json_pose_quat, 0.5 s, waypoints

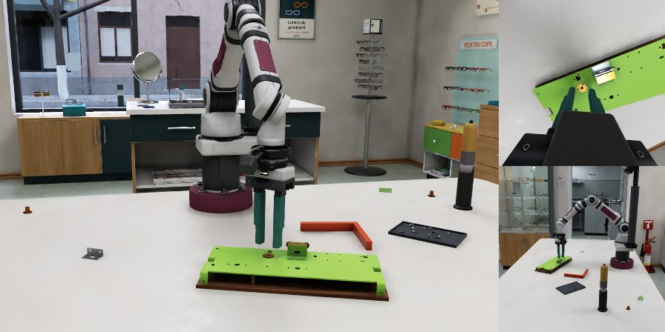R 455 9 62, 0 -1 -100, 74 68 0, 26. Camera 1318 -231 385, -95 22 -20, 23 97 1
{"arm": {"position": [0.455, 0.009, 0.062], "rotation": [0.002, 0.402, 0.915, -0.002], "gripper": 0.026}}

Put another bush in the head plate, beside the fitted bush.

{"arm": {"position": [0.456, 0.006, 0.068], "rotation": [0.002, 0.406, 0.914, -0.002], "gripper": 0.043}}
